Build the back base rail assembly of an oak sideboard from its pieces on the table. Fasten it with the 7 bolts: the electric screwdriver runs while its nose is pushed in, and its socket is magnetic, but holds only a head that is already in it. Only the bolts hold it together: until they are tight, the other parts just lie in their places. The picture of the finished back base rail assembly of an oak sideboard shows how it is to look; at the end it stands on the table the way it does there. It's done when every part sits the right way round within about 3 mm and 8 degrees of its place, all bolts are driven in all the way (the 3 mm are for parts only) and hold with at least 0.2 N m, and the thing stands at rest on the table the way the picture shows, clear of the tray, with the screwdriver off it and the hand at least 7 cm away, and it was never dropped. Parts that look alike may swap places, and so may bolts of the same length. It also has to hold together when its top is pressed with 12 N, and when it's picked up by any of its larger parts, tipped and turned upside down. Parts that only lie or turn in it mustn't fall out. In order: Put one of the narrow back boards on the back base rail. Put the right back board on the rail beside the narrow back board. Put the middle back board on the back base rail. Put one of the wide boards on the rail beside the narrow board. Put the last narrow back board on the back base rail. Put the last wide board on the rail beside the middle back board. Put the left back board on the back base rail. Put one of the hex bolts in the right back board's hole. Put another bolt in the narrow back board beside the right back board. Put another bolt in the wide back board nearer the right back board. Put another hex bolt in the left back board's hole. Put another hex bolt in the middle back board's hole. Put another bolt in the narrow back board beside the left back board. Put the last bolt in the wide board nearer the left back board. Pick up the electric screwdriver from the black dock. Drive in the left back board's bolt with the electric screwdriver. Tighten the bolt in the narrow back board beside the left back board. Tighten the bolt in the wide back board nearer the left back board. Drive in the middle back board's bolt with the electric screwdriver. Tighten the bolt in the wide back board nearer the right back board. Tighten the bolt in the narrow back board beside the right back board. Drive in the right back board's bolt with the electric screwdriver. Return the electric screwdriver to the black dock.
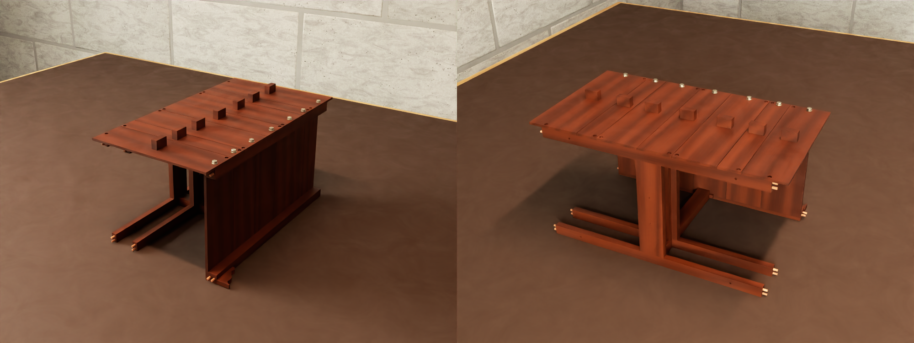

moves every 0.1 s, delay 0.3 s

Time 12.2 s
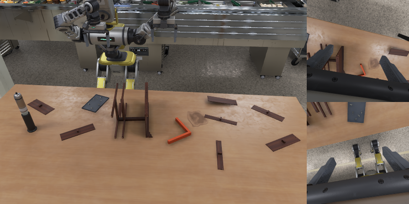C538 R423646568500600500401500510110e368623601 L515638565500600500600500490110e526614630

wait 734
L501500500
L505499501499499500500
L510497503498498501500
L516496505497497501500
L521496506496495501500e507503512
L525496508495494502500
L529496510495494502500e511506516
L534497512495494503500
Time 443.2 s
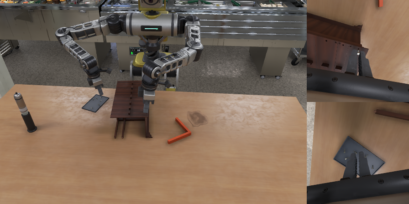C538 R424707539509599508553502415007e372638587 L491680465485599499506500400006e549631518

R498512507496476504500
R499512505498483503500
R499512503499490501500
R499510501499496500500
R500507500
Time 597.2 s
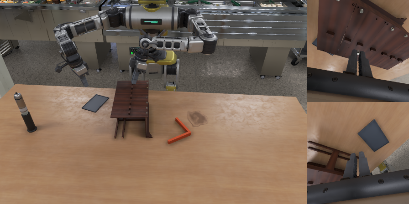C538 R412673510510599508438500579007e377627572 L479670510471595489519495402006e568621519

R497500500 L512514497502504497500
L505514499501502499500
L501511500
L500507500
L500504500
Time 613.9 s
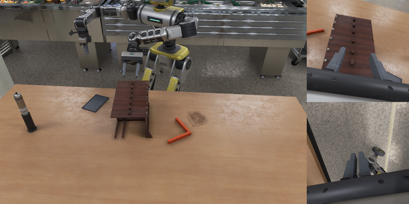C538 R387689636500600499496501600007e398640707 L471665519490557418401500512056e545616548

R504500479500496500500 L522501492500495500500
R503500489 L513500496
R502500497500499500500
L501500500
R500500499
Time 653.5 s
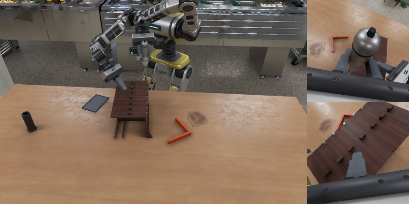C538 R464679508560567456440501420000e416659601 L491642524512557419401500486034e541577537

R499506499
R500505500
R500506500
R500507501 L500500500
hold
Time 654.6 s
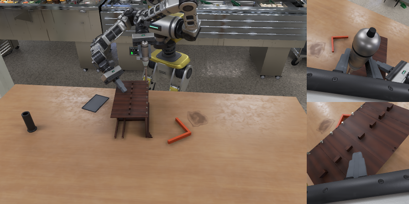C538 R464681507560566455440500420000e416661601 L491642524512557419401500486034e541577537

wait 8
L500500500
L502504501499500500500
L505509503
L504509503
L501506501
L500505500
L500506500
L500507500
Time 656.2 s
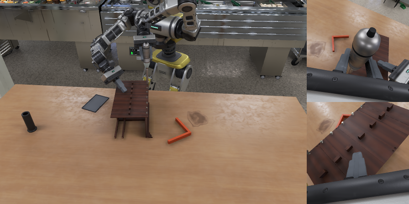C538 R464681508560566455440500420000e416661601 L493646525512556418401500486034e539578537

L500508499
hold
hold
L500504499
hold
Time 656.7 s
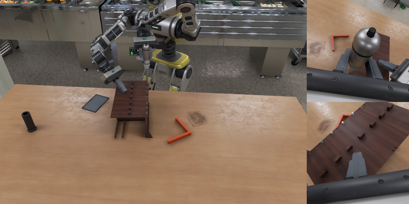C538 R464681508560566455440499420000e416661601 L493648525512556418401500486034e538579537

hold
hold
hold
hold
hold
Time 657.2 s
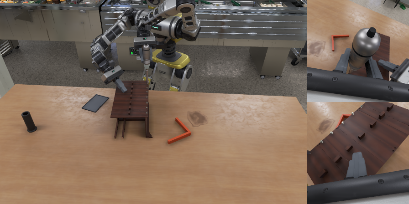C538 R464681508560566455440499420000e416661601 L493648525512556418401500486034e538579537

hold
hold
hold
hold
hold
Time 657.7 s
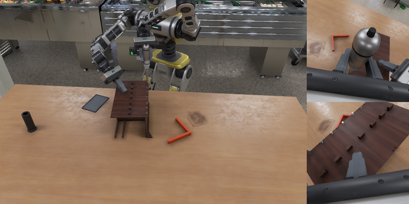C538 R464681508560566455440499420000e416661601 L493648525512556418401500486034e538579537

L500504499
hold
hold
L500505499
hold
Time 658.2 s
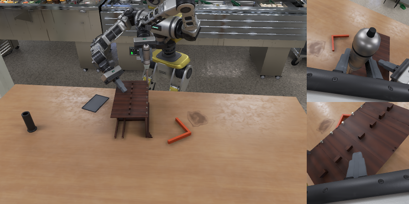C538 R464681508560566455440500420000e416661601 L493648525512556418401500486034e538579537

hold
hold
hold
hold
hold
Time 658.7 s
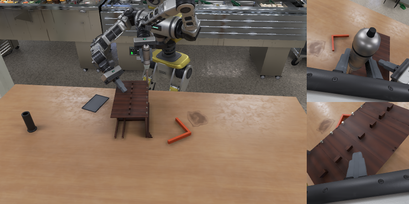C538 R464681508560566455440499420000e416661601 L493648525512556418401500486034e538579537

L500505499
hold
hold
hold
hold
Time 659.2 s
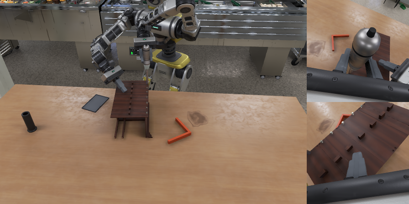C538 R464681508560566455440499420000e416661601 L493648525512556418401500486034e537579537

hold
hold
hold
hold
hold
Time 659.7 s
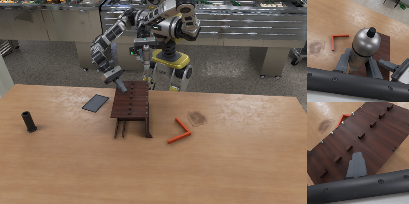C538 R464681508560566455440500420000e416661601 L493648525512556418401500486034e537579537

hold
hold
hold
hold
hold
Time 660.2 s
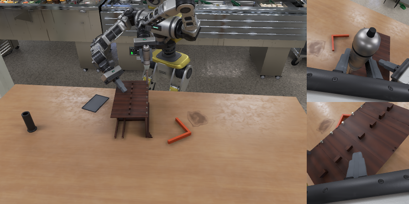C538 R464681508560566455440500420000e416661601 L493648525512556418401500486034e537579537

hold
hold
L500505499
hold
hold
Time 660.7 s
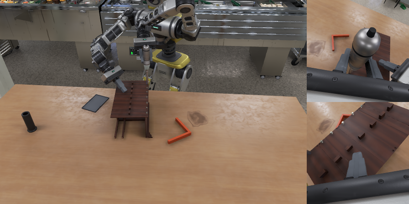C538 R464681508560566455440500420000e416661601 L493649525512556418401500486034e537579536

hold
hold
hold
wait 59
L500503499
L500501499
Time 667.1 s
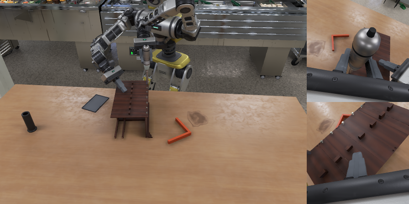C538 R464681508560566455440500420000e416661601 L493649525512556418401500486034e537579536

L500498499
L500495499
L500492498
L500489495
L500491490
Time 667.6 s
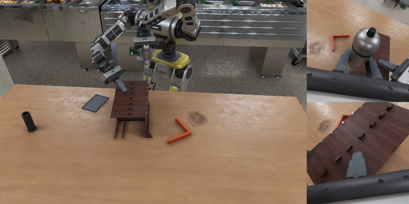C538 R464681507560566455440500420000e416661601 L493648525511556418401500486034e538579537

L500496481
L500499474
L500500474
L500499478
L500499487e506501499
